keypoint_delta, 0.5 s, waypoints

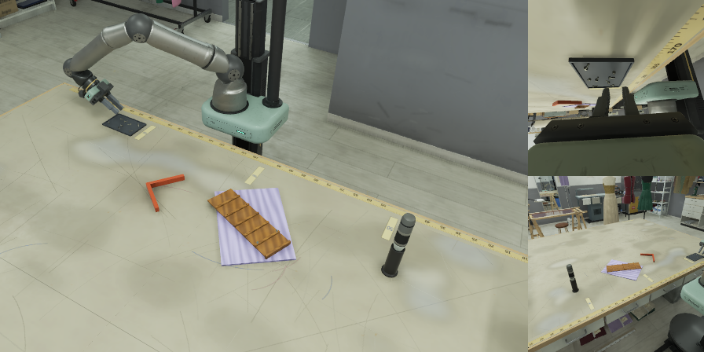R -540 978 1541, 73 64 -24, 32 0 95, 22. Base. Camera 1030, 3 65 76, 100 -5 0

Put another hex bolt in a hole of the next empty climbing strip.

R499504500500499501500500501 B500500500
